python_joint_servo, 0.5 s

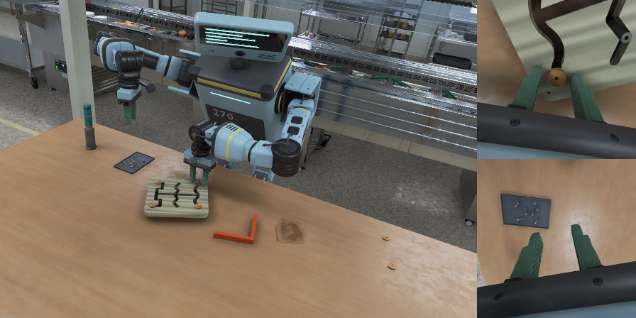R joints 150 55 -102 116 -70 94 -50, 442 -261 252, 0 0 -100, 94 34 0, 38. L joints 109 16 -90 111 78 -91 96, 393 3 53, 0 0 -100, 0 -100 0, 38. Torso joints 358. Base. Camera 1430 558 838, -81 -32 -50, -42 90 11
right.servo_j([2.621, 0.967, -1.788, 2.021, -1.219, 1.639, -0.880])
right.gripper.move(0.038)
left.servo_j([1.898, 0.271, -1.572, 1.945, 1.364, -1.589, 1.670])
left.gripper.move(0.038)
torso.move(0.358)
base.move(0.000, 0.000, 0.000)

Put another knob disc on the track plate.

left.servo_j([1.927, 0.411, -1.521, 2.093, 1.418, -1.631, 1.671])
